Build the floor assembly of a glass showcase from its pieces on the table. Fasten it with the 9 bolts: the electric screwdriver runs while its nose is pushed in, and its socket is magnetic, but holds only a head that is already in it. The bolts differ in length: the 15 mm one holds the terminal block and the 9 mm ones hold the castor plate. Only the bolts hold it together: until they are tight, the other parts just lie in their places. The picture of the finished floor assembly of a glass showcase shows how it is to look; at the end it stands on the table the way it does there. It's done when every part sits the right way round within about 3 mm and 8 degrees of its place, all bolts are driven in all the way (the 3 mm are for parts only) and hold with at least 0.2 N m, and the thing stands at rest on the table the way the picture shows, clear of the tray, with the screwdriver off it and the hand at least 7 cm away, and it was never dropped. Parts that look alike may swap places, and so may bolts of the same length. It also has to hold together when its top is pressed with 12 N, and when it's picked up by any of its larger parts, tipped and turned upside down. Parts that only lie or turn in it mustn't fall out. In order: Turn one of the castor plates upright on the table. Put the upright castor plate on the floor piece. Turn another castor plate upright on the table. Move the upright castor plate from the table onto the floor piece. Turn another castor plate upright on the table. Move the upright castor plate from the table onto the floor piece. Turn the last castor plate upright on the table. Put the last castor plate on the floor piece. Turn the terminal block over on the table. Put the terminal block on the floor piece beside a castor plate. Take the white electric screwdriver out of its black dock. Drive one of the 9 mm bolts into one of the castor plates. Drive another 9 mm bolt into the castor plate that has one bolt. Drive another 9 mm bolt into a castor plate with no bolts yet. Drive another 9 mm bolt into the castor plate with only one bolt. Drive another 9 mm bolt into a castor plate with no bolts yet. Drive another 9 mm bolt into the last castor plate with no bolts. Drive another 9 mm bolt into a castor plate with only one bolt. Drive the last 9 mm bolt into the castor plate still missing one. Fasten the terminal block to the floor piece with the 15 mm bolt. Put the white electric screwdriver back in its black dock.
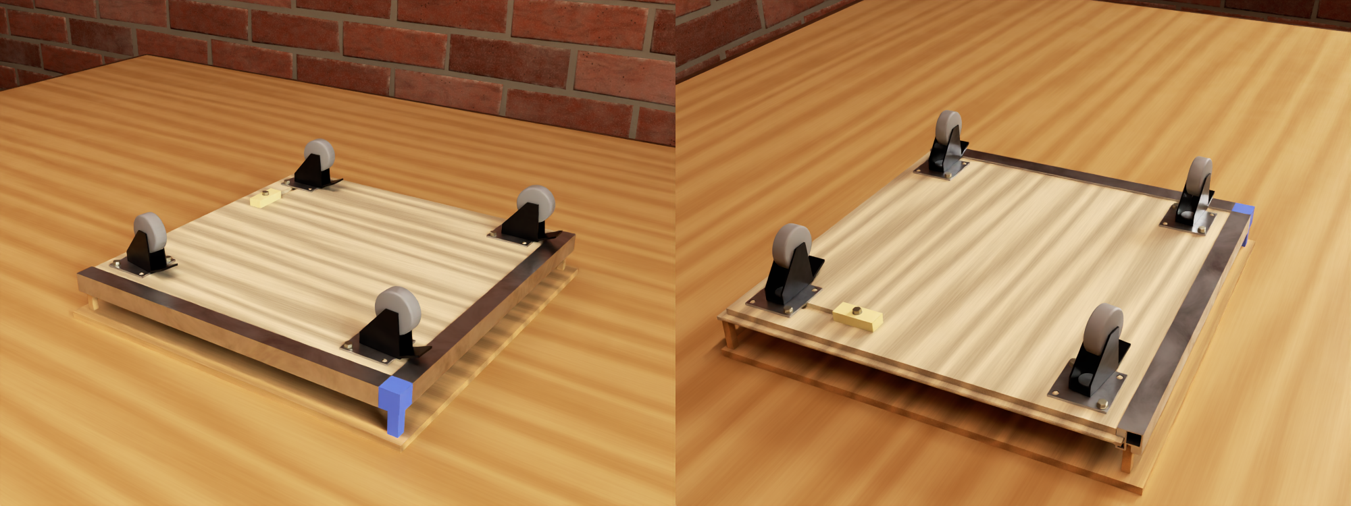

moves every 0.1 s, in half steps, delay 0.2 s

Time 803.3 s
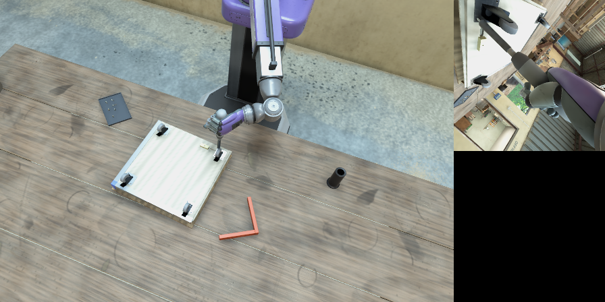C558 R494728425410504544458519411000t535565601i519532574m506529574r492526569l480527570e549709451

R498500504
hold
hold
hold
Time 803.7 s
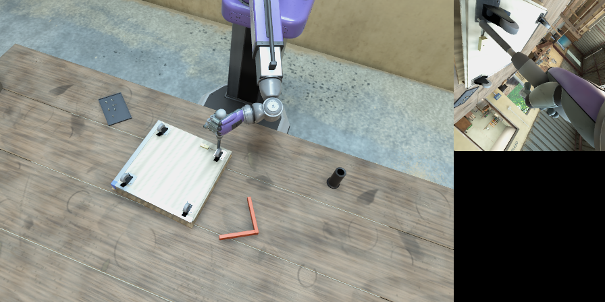C558 R494728425410504544458519411000t535565601i519532574m506529574r492526569l480527570e549709451

hold
Rt499502499
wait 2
Rl503500480
hold
R498502504500500496500
R498504504
R498506502
R500504502
R498506502l502500481
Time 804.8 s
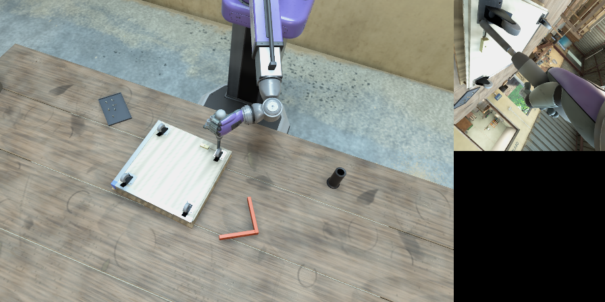C558 R494729425410505544458519411000t535565601i519532574m506529574r492526569l480527570e549709451

R498506502
R498506500
R500506500
R500506502t498503499
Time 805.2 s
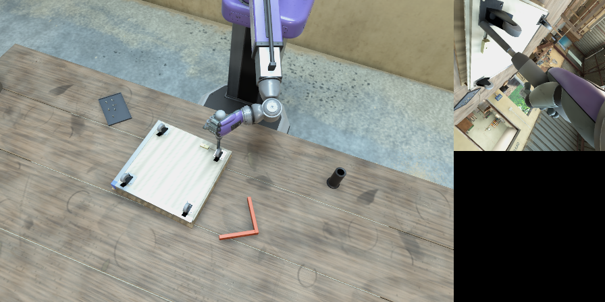C558 R494730425410505544458519411000t535565601i519532574m506529574r492526569l480527570e548710451

R500506502
R500506502
R498506502t499502499
hold
